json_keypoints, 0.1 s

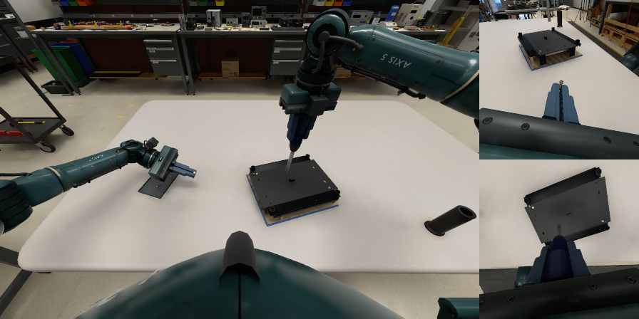R 462 -149 1027, -1 0 -100, 17 -99 0, 29. L 488 163 844, -17 -93 -31, -93 26 -25, 2. Base. Head 0 45. Camera 110 0 1288, 71 0 -71, 0 -100 0
{"right": {"points": [463.2, -148.5, 1147.2, 458.2, -124.5, 1027.3, 466.3, -172.6, 1027.2]}, "left": {"points": [508.4, 274.8, 881.9, 477.1, 165.7, 841.3, 498.0, 159.9, 846.8]}, "base": [0.0, 0.0, 0.000], "head": [0.000, 0.786]}

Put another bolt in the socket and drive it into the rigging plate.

{"right": {"points": [466.9, -100.9, 1153.2, 464.5, -90.6, 1033.3, 467.9, -110.5, 1033.2]}, "left": {"points": [506.3, 249.3, 865.4, 473.2, 134.7, 847.0, 498.0, 130.1, 849.0]}, "base": [0.0, -0.1, 0.000], "head": [0.002, 0.786]}
